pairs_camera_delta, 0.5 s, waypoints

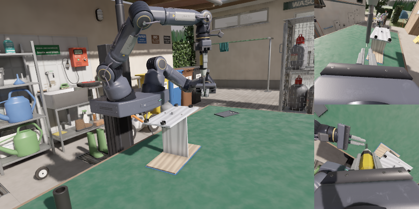R 236 -198 1035, 7 97 23, 8 22 -97, 33. L 254 -52 1091, -28 42 -86, -95 0 31, 10. Base. Camera 436, -7 -97 -23

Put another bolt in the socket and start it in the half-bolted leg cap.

R: position x=-65 y=-20 z=-36 rotation rx=+0.0 ry=+0.5 rz=+0.1 grip=-33 | L: position x=+44 y=+3 z=+76 rotation rx=+16.6 ry=-13.0 rz=+18.6
